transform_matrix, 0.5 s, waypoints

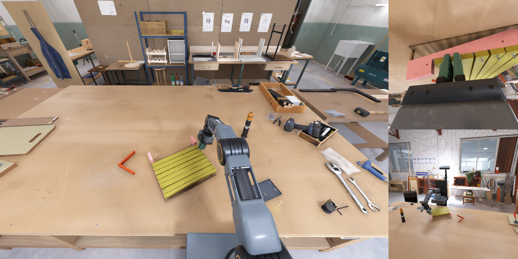R 645 124 837, -19 29 -94, -87 -50 2, 6. Base. Camera 25 167 1507, 76 1 -65, 1 -100 0
matrix: 0.464 -0.866 -0.188 0.645 -0.817 -0.500 0.287 0.124 -0.343 0.020 -0.939 0.837; gripper: 0.006
base: 0.000 0.000 0.000

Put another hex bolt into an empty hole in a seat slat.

matrix: 0.465 -0.866 -0.184 0.645 -0.817 -0.500 0.287 0.124 -0.341 0.017 -0.940 0.833; gripper: 0.000
